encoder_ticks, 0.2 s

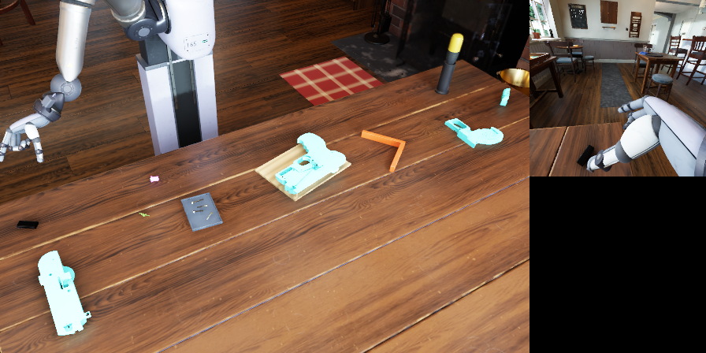R joints 152 23 -43 114 -130 -29 -146, 375 -579 158, 61 -36 -70, -51 -86 0, 57, tips 13 -8 104, 13 87 105, 5 37 62, -9 34 55. Torso joints 686. Base. Camera 1420 -515 884, -64 38 -67, 50 87 1
3782,2311,1558,3345,569,1712,388,57,13,-8,104,13,87,105,5,37,62,-9,34,55,686,0,0,2048

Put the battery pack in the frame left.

3758,2354,1579,3338,530,1675,420,46,13,0,104,13,78,105,5,37,62,-9,34,55,686,0,0,2048
